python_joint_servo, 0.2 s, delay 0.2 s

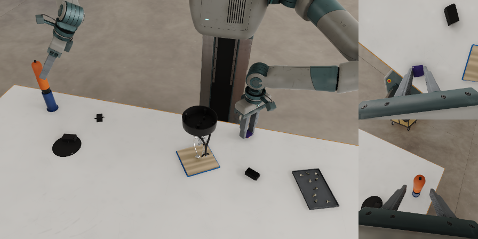R joints 113 91 -120 128 -128 96 -73, 436 -629 955, 20 -53 -82, -94 -34 0, 76. L joints 78 39 -107 132 -114 78 146, 407 157 782, 0 0 -100, 77 -64 0, 33. Torso joints 691. Base. Camera 1274 125 1626, -71 -19 -68, -26 97 -1
right.servo_j([1.980, 1.585, -2.094, 2.235, -2.226, 1.669, -1.268])
right.gripper.move(0.076)
left.servo_j([1.362, 0.684, -1.875, 2.297, -1.988, 1.361, 2.556])
left.gripper.move(0.033)
torso.move(0.691)
base.move(0.000, 0.000, 0.000)

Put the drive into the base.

right.servo_j([1.987, 1.586, -2.087, 2.236, -2.219, 1.677, -1.276])
left.servo_j([1.524, 0.648, -1.810, 2.325, -1.785, 1.409, 2.403])
left.gripper.move(0.023)
torso.move(0.687)
